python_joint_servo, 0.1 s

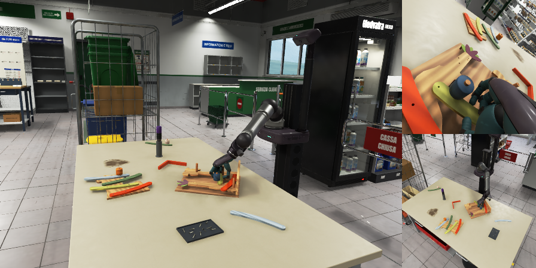R joints -46 77 -19 40 -20 50 79, 677 392 28, 0 1 -100, 92 -40 0, 12, tips 17 28 107, 18 66 107, 6 45 63, -10 43 56, -22 42 51. Torso joints 645. Base. Camera 1309 1610 573, -38 -90 -22, -92 38 3
arm.servo_j([-0.803, 1.336, -0.326, 0.697, -0.353, 0.870, 1.376])
arm.gripper.move(0.012)
arm.move_thumb(0.017, 0.028, 0.107)
arm.move_index(0.018, 0.066, 0.107)
arm.move_middle(0.006, 0.045, 0.063)
arm.move_ring(-0.010, 0.043, 0.056)
arm.move_little(-0.022, 0.042, 0.051)
torso.move(0.645)
base.move(0.000, 0.000, 0.000)

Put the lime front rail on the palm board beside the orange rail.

arm.servo_j([-0.802, 1.343, -0.327, 0.694, -0.352, 0.867, 1.378])
arm.gripper.move(0.000)
arm.move_thumb(0.018, 0.037, 0.102)
arm.move_index(0.019, 0.056, 0.103)
arm.move_middle(0.006, 0.044, 0.063)
arm.move_little(-0.021, 0.042, 0.051)
